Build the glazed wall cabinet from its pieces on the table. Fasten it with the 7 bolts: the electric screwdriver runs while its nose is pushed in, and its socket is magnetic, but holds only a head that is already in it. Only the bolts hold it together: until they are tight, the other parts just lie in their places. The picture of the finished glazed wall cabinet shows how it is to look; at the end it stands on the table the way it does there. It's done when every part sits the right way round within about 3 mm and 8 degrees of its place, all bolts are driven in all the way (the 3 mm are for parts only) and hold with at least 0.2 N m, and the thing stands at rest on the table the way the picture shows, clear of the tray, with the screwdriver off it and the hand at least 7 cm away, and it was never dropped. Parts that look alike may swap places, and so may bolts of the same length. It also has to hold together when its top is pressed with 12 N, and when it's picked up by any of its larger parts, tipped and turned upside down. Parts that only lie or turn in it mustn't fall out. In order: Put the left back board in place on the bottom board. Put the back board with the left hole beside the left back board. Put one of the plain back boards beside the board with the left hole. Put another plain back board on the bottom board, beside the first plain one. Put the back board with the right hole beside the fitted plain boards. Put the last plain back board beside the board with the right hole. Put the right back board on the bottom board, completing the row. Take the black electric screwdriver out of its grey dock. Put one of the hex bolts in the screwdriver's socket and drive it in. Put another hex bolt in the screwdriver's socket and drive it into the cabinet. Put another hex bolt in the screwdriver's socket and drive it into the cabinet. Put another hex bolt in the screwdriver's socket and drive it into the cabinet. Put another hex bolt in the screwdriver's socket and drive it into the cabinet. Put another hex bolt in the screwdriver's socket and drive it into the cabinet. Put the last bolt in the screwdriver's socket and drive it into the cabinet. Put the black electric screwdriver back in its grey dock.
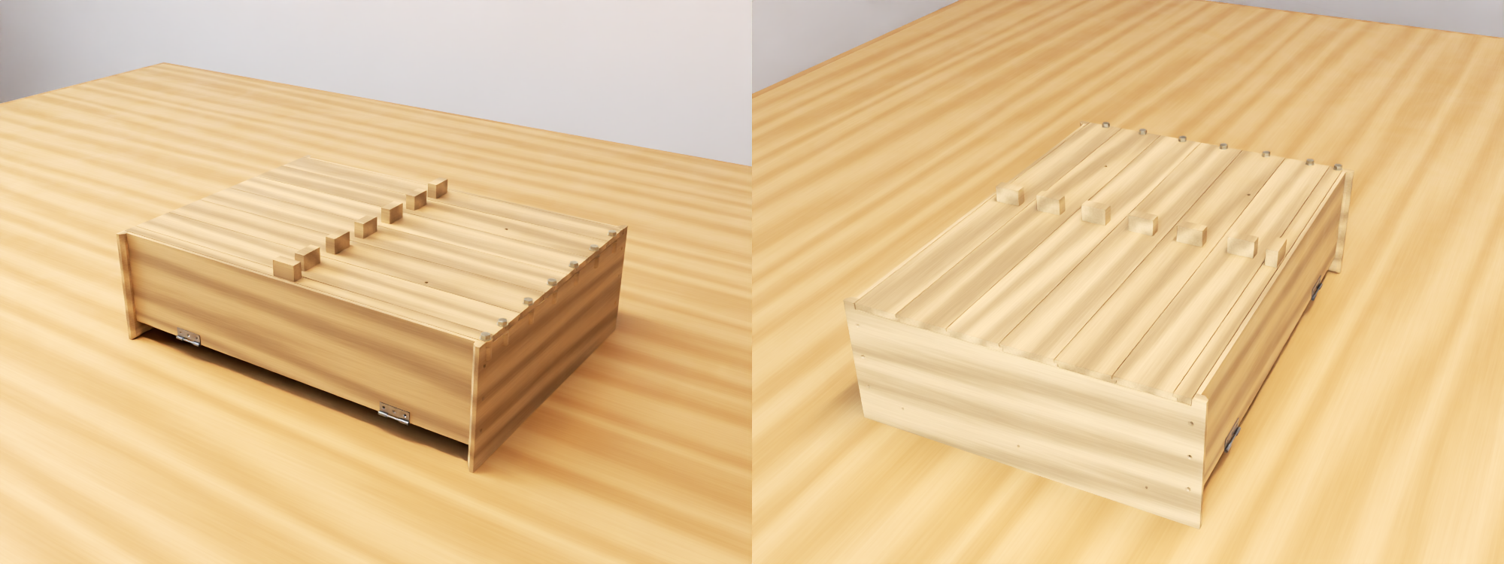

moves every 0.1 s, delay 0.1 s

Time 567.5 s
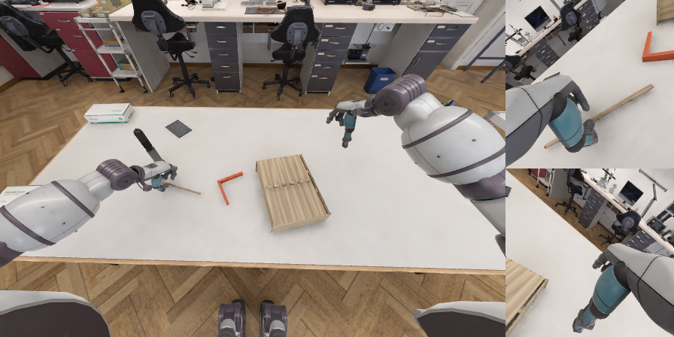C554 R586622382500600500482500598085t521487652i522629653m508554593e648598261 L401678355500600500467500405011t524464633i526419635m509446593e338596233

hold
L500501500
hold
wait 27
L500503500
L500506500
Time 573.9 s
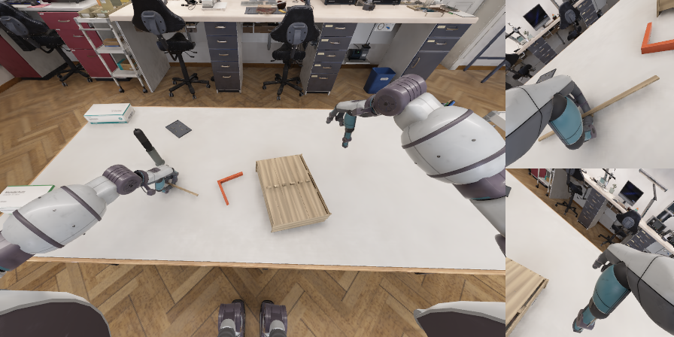C554 R586622382500600500482500598085t521487652i522629653m508554593e648598261 L401684355500600500467500405000t524455633i527431635m509446580e340600233

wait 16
Lt501496498
hold
hold
hold
hold
hold
hold
hold
hold
hold
hold
Li501505497
Lt502496499
hold
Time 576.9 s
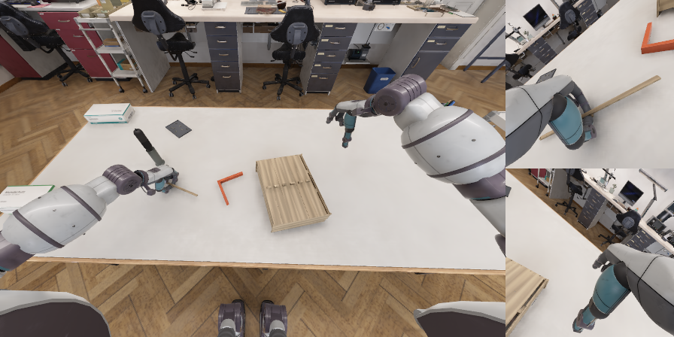C554 R586622382500600500482500598085t521487652i522629653m508554593e648598261 L401684355500600500467500405000t524455633i528431635m509444578e340600233

Rt500508502i499492502 L500499500
R498499500499501502500t500511502i499489502 L500496500
R495498501498501505500t500514501i499487501 L500492500
R490497501496502509500t500512500i500488500 L500485500
R487496502494503512500t500511500i500489500 L501479500
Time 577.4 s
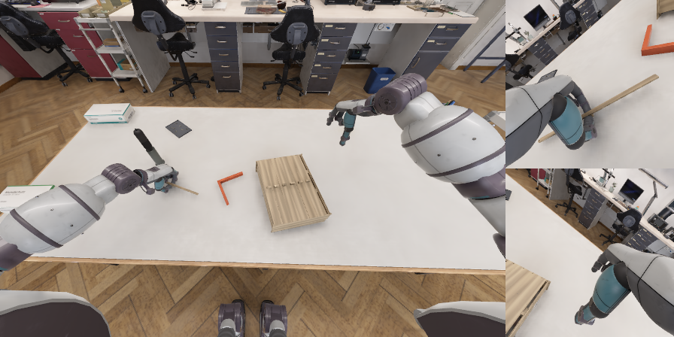C554 R584622382494600498484501599062t521502653i521614655m508554593e647599262 L401680355500600500468500405000t525456633i528432635m509444578e339598233

R484494501493504515500t500510500i500490499 L505473502501501499500
R483493501492505517500t501509497i501490493 L511471503501501497500
R482494501491505518500t501510490i502490487 L518470505502502494500
R482494502491505519500t502511484i503491484 L527470507503502491500
R480495502491505519500t502508485i503491488 L536470511505503489500
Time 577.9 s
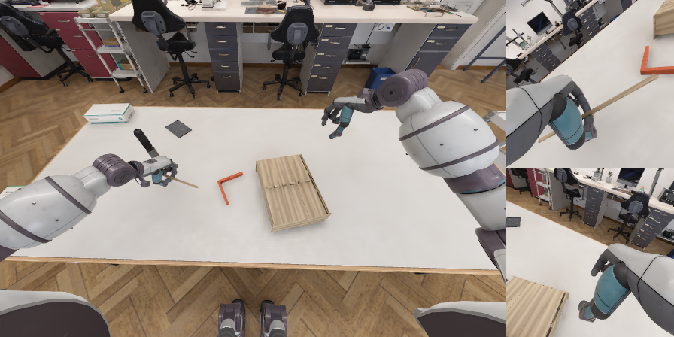C554 R574618383465593486490511599036t523519644i523595642m508554593e643603266 L408666357507600503466505406000t525456633i528432635m509444578e337594235

R481495502491505519500t502506489i502491493 L543470513506504487500
R480494502491505519500t500507495i500496498 L545470514506504486500
R481494501491505519500t500505498i500497500 L545471512506504485500
R479495501491505518500t500502499i501497500 L545472511507504486500
R480496501491506518500i500497500 L545474510507504486500
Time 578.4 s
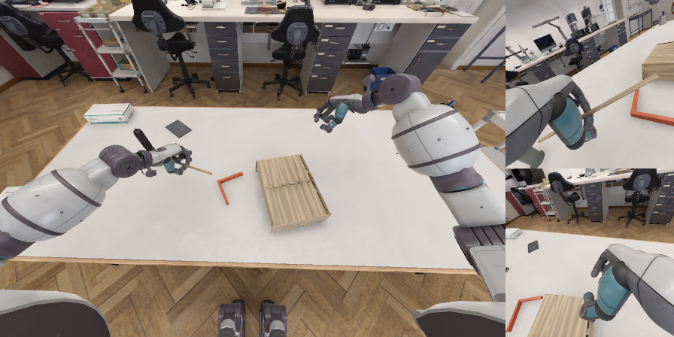C554 R563615383436573477493524597023t524527633i525587636m508554593e637610268 L431651363530595512463523410000t525456633i528432635m509444578e341602239

R479496501491505519500t500502500 L546474510506504486500
R480496500492505519500t500504500i500499500 L546473510506504485500
R480496501492505519500t500501500i500498499 L547471512507504485500
R480497501491505519500t500504499i501495498m500500497 L547471513507504485500
R479496501491505519500t500506498i501493497m500499496 L546471514507504486500
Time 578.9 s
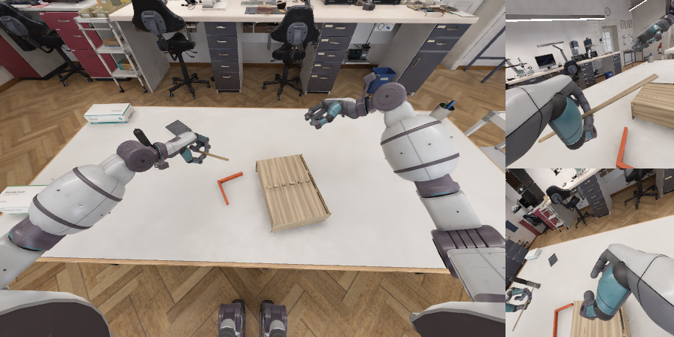C554 R552611384414545475492535593019t524530633i526583634m508554592e629619268 L456636369553583518464541416000t525456633i528432635m509444578e351613246

R479496500491505518500i501494498m500500496 L545472514506504486500
R479497500491506518500t500499501i499504502m500500503 L545473514506504486500
R479497500491506519500m500500503 L545471514506504485500
R478497499491505519500m500500503 L545473513507504485500
R478496499492505519500m500500501 L546474513507504486500
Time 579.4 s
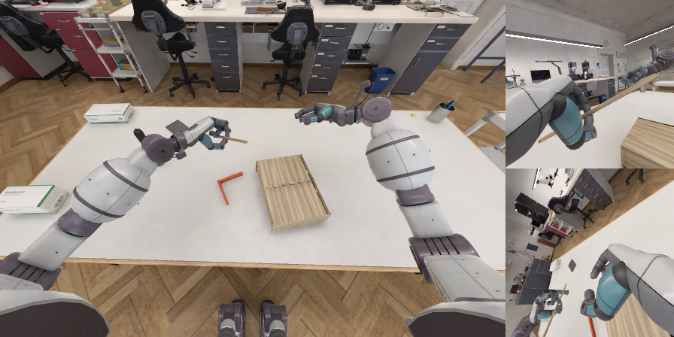C554 R541608384403512479487546588017t524532633i525584635m508554592e620629265 L479622376572566521470557424000t525456633i528432635m509444578e364625257

R477496499492505519500 L546474513507504486500
R478497500491506519500 L546475513506504486500
R477497500491505519500 L546474513506504485500
R477497500492505518500 L546473512506504486500
R476496499493504515500 L543475511506503487500
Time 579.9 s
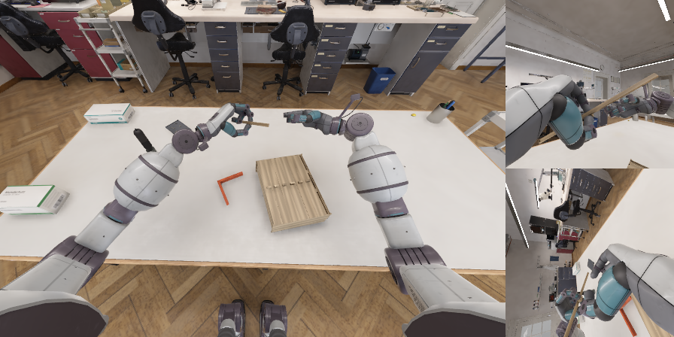C554 R529605384403478488478553582018t524532633i525584635m508554593e607641260 L503608382587544521480571432000t525456633i528432635m509444578e383635268

R477494499494504512500 L537478510505503489500
R478494498496502508500 L527485508504502492500
R481495498498502505500 L517489505503501494500
R486496498 L508494502
R491498499
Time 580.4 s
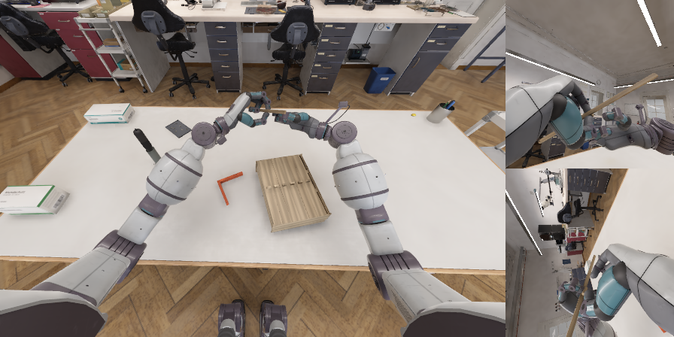C554 R519602384406465494475554580018t524532633i525584635m508554593e599645258 L516600385593532520488577437000t525456633i528432635m509444578e401643272

R496499499
R498500500
hold
hold
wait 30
R498499499499499499500
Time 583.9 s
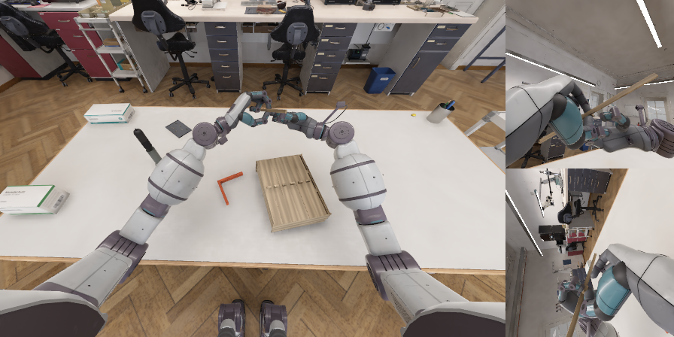C554 R518601384406465494475555580018t524532633i525584635m508554593e598646259 L516599385593531520488577437000t525456633i528432635m509444578e401642272

R496498499
R495497499498498498500
R495497499498498498500
R495496499498498498500
R495497500
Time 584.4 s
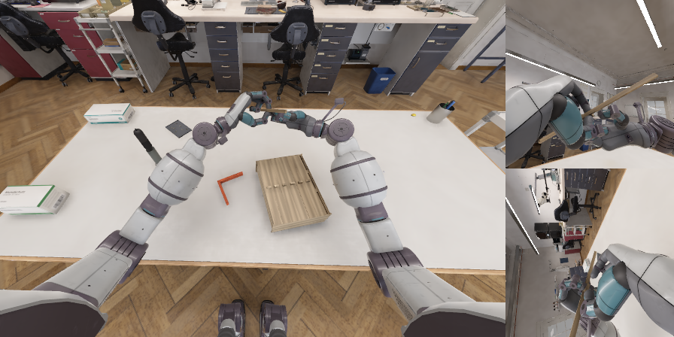C554 R516600383406468492474558577018t524532633i525584635m508554593e600644261 L516599385593531520488577437000t525456633i528432635m509444578e401642272

R494497500
R494498500
R494498500
R494498500
R494498500
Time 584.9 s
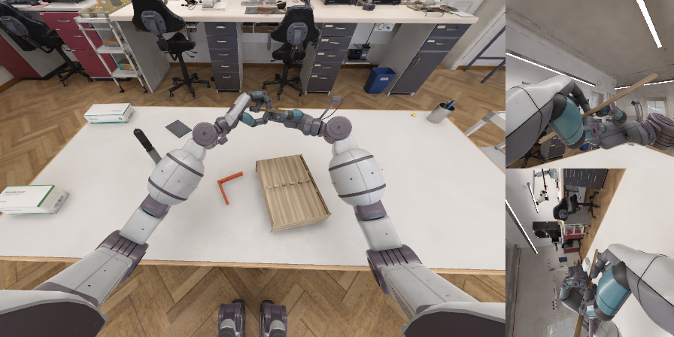C554 R513599383406468492474558577018t524532633i525584635m508554593e599644262 L516599385593531520488577437000t525456633i528432635m509444578e401642272

R495499499
R497499499
hold
R501500500 L500500500t500496499
hold
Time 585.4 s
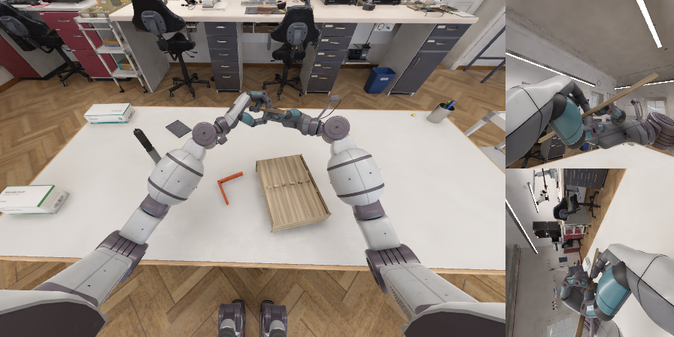C554 R512599383406468492474558577018t524532633i525585635m508554593e599644262 L516599385593531520488577437000t525456633i528432634m509444578e400642272

hold
hold
Lt501495498i500505498
hold
Rt500503500i501497500
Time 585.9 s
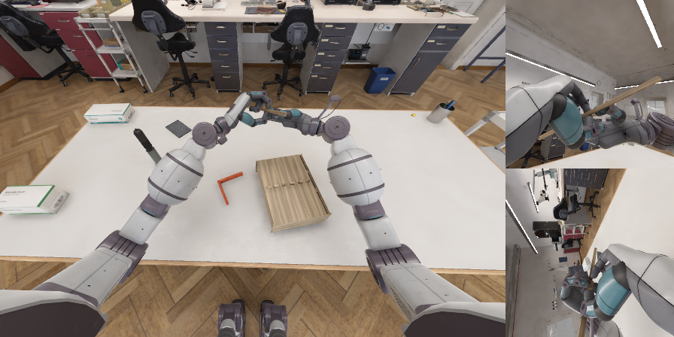C554 R512599383406468492474558577018t524532633i525585635m508554593e599644262 L516599385593531520488577437000t525456633i528432635m509444578e400642272

Rt500505500i501495500
Ri501495500
Ri500495500
Ri500495500
Rt500501500i501495500
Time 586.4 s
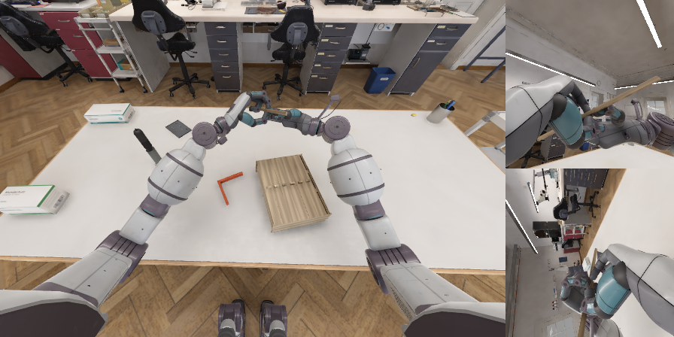C554 R512599383406468492474558577009t524537633i526577636m508554593e599644262 L516599385593531520488577437000t525456633i528432635m509444578e400642272

Rt500502500i501495500
Rt500503500i501495500
Rt500504500i500495500
Rt500501499i500499499
Rt500502498i500497497m500500497
Rt500505497i501495496m500499496
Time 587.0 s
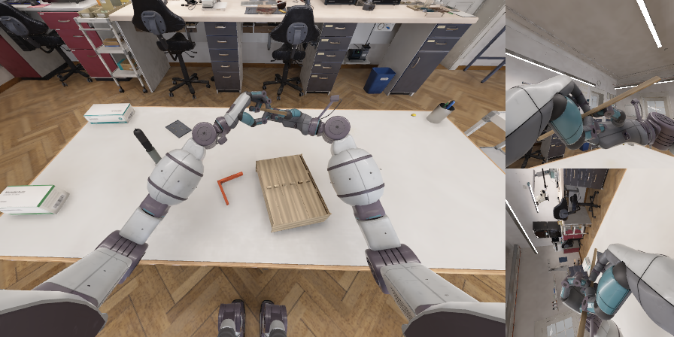C554 R512599383406468492474558577005t524538633i527573635m508554592e599644262 L516599385593531520488577437000t525456633i528432635m509444578e400642272

hold
Rt501506498i501494498m500500496
Rm500500496
Rm500500496
Rm500500496 L500500500
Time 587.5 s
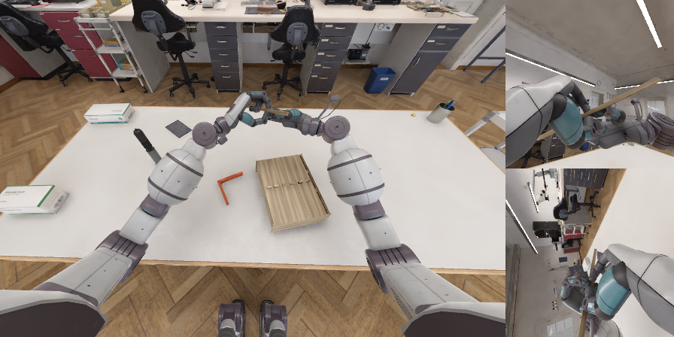C554 R512599383406468492474558577004t524539633i527572635m508553585e599644262 L516599385593531520488577437000t525456633i528432635m509444578e400642272

Rm501500496
Rm501500496
Rm500501497
hold
Rm500502498
hold
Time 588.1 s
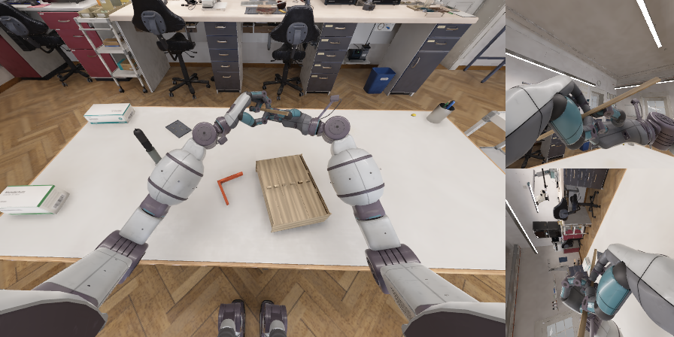C554 R512599383406468492474558577005t524539633i527572635m509556579e599644262 L516599385593531520488577437000t524457633i527432635m509444578e400642272

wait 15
Lt500498499i500502499
Lt500501500i500501500
Li500499500
Rt500505499 Lt500501500
Li500499500
Lt500502500i500498500
Lt500503500i499497500
hold
Lt500501500i499497500m500501505
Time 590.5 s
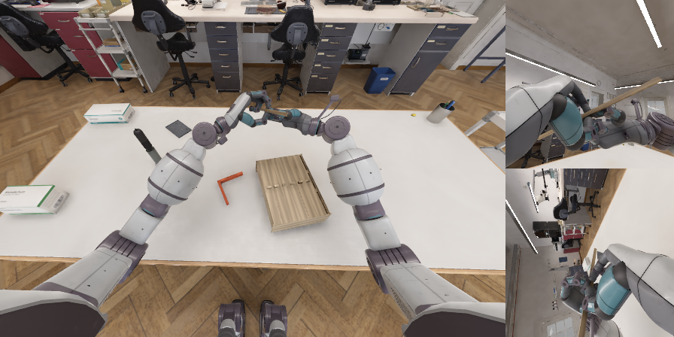C554 R512599383406468492474558577005t524539633i527572636m509556579e599644262 L516599385593531520488577437003t524459633i527429635m509444578e400642272

Lt500498500m500502509
L498499500t500501500i500496500m500501510
L494498499t500505500i499493500m500500508
Rt501505498 L487496497t500507500i499492500m500500506
L480493495i499494500
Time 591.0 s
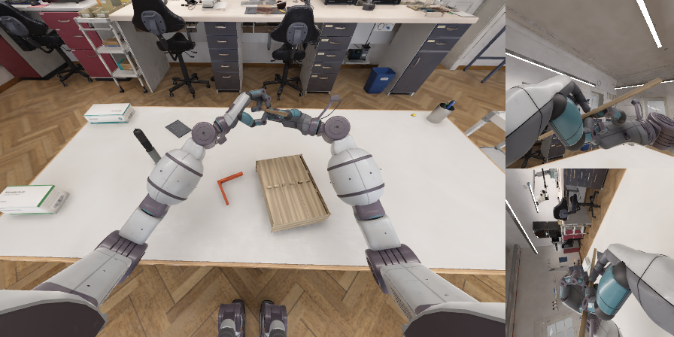C554 R512599383406468492474558577005t524539633i527572636m509556579e599644262 L514599385593532520488577437008t524462633i526422635m509446590e399642272

R499500500 L476491494
L475491494
L479493495
L485495497
L492498499
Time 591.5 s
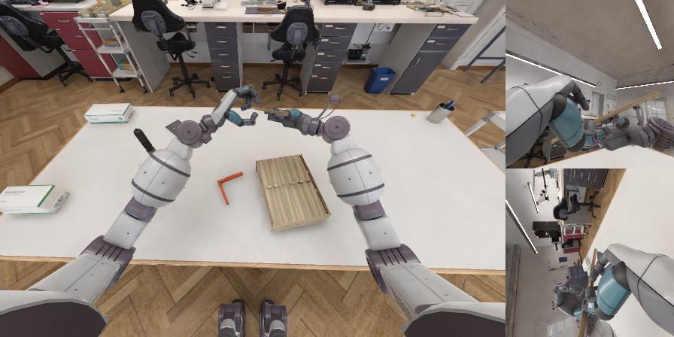C554 R512599383406468492474558577005t524539633i527572635m509556579e599644263 L503595382593532521488577437014t524466633i526417635m509446592e392640268

L497499500
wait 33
Ri501494497
hold
hold
hold
hold
hold
hold
hold
hold
hold
hold
hold
R501501499500500499500 L498501500500500501500
R504503498501500497500 L494502500499499503500
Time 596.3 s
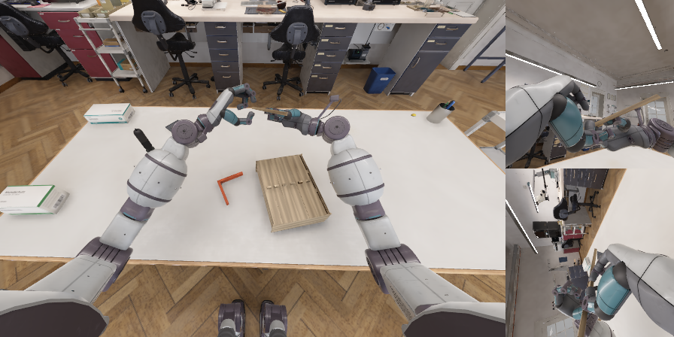C554 R512599383406468492474558577005t524539633i527572635m509556579e599644262 L501595382593532520488577437014t524466633i526417635m509446592e391640268

R507506495503499495500 L487503500497498505500e470481502
R512510492505498491500 L478506500495496509500
R516514489507497488500 L469509501494495512500
R520515487509497485500 L461510502493495516500
R521517485510496483500 L458512502491494517500
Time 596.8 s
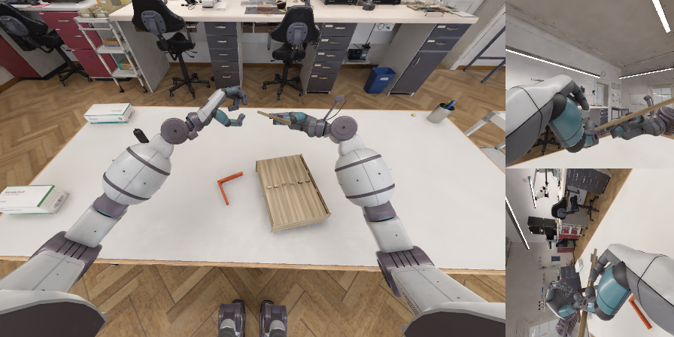C554 R518605379402485487481555582005t524539633i527572635m509556579e608640259 L490599383585548523480568430014t524466633i526417635m509446592e370625268

R523517485511496482500 L456512503491493518500
R523519485510496482500 L457515502491493518500
R523519486510496483500 L457513503491494519500
R522518487510496482500 L458511504491494519500
R521519487510496482500 L459510504491494519500
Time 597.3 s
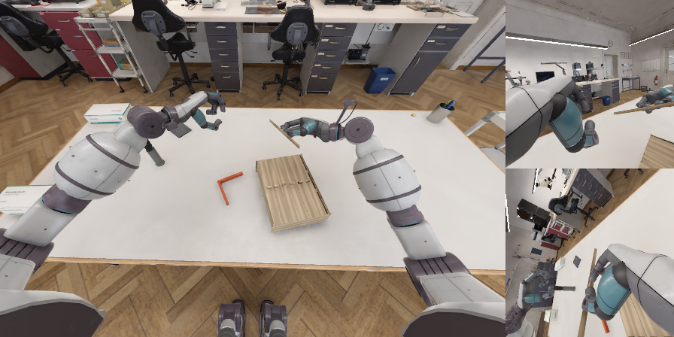C554 R529616371403518481491544590005t524539633i527572635m509556579e621633254 L467607385563575522470549418014t524466633i526417635m509446592e355610266

R521519486510496482500 L460512504490493518500
R522519484510496483500 L460512504491493519500
R523518484510496482500 L459513504491493519500
R522518484510496482500 L458513504491494519500
R521517484510496482500 L458514504490494518500
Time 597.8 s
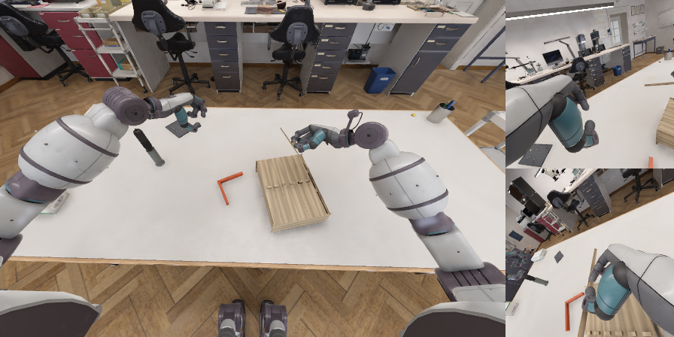C554 R541626363415550481496529596005t524539633i527572635m509556579e633626247 L445614387534593515468526409014t524466633i526417635m509446592e349599268

R520518484510497483500 L458514504491493519500
R520518483510497483500 L460514504491493518500
R522519483510496482500 L465513504492494516500
R523519483510496482500 L472511503493496514500
R522521483510496482500 L480507503495497510500
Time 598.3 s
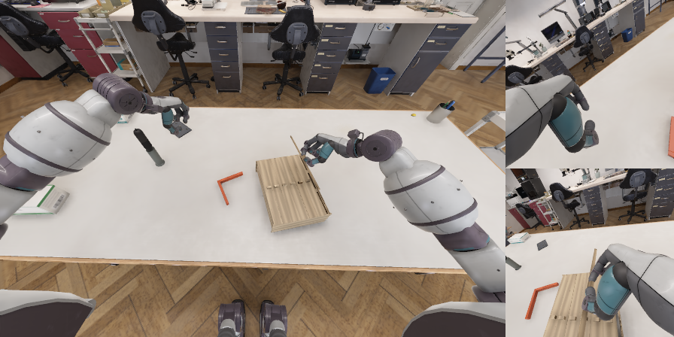C554 R552637355436576488497513599005t524539633i527572635m509556579e643618236 L425621388506600503474505403014t524466633i526417635m509446592e347592271

R520521484510497483500 L488504502497498507500
R519521485509497483500 L495502501
R516521487509497485500 L499501500
R513522489507497487500
R510522493505498491500
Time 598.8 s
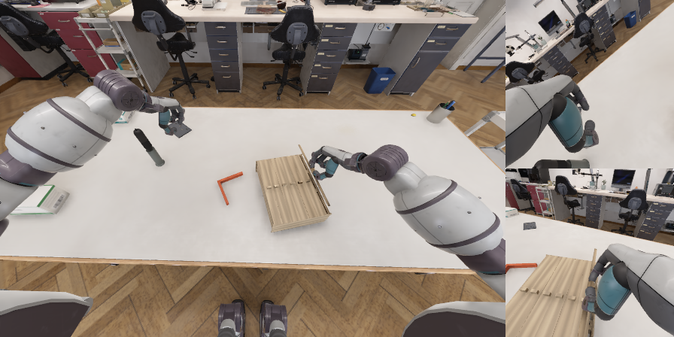C554 R562648348459591498493499600005t524539633i527572635m509556579e648612226 L421622389500600501476501403014t524466633i526417635m509446592e347591273

R506521496503499494500
R503518498
R501513499
R501508500
hold
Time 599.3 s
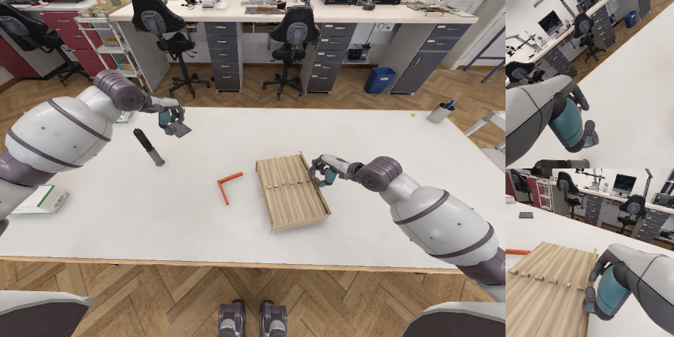C554 R564656347464593500492497600005t524539633i527572635m509556579e647613223 L421622389500600501476501403014t524466633i526417635m509446592e347591273

hold
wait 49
R500501500
R500502500
R500504501
R500506501
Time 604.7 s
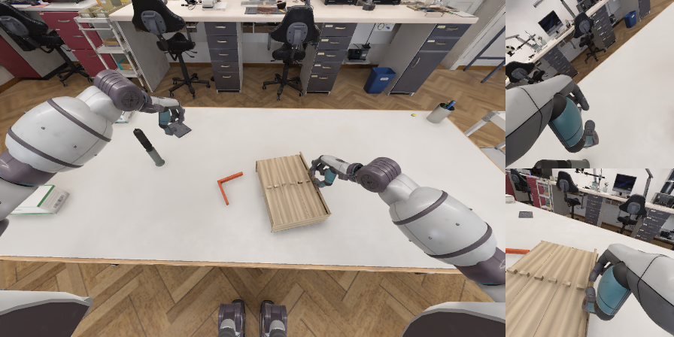C554 R564657347464593500492497600005t524539633i527572635m509556579e647614223 L421622389500600501476501403014t524466633i526417635m509446592e347591273

R500507500500500499500
R500506500
R500504500
R500503500
hold
